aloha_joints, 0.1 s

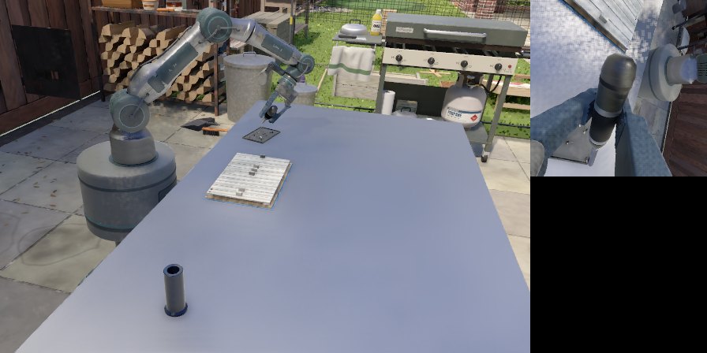R joints -38 42 76 -4 101 -62, 431 288 110, -47 -45 -76, -84 -4 54, 27. Torso joints 6. Base. Camera 831 -1269 668, -21 87 -45, 97 26 4
[-0.657, 0.736, 1.334, -0.077, 1.771, -1.086, 0.29, 0.006, 0.000, 0.000, 0.000]

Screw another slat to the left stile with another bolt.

[-0.665, 0.708, 1.370, -0.096, 1.713, -1.098, 0.00, 0.006, 0.000, 0.000, 0.000]
